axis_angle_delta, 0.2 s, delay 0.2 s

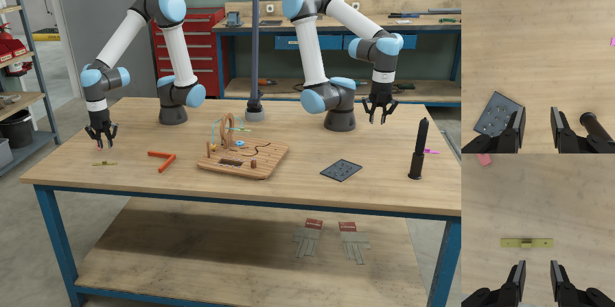R 557 -532 102, 0 0 -100, -21 98 1, 30. L 383 541 178, -1 -2 -100, 4 100 -2, 31. Camera 1915 318 796, -87 -21 -46, -21 98 -5

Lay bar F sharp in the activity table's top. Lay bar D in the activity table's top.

right position: 0.4 -2.2 -2.2; rotation: -0.46 -0.47 0.75 1.1
left position: -3.4 8.3 -3.8; rotation: 0.83 -0.01 -0.56 0.7
